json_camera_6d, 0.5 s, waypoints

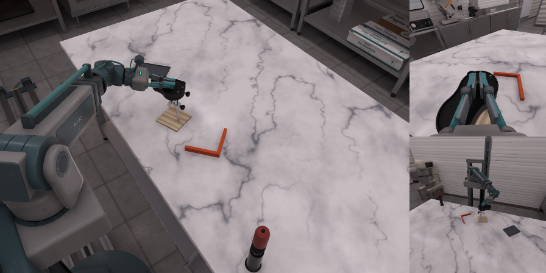R -122 -190 1181, 97 11 24, 4 83 -56, 6. Base. Camera 972, 0 -65 -76
{"arm": {"position": [-0.122, -0.190, 1.181], "rotation": [0.256, -0.554, -0.792, 0.044, 0.825, -0.563], "gripper": 0.006}, "base": [0.000, 0.000, 0.000]}

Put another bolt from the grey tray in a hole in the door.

{"arm": {"position": [-0.122, -0.189, 1.183], "rotation": [0.250, -0.556, -0.793, 0.045, 0.824, -0.564], "gripper": 0.005}, "base": [0.000, 0.001, 0.000]}
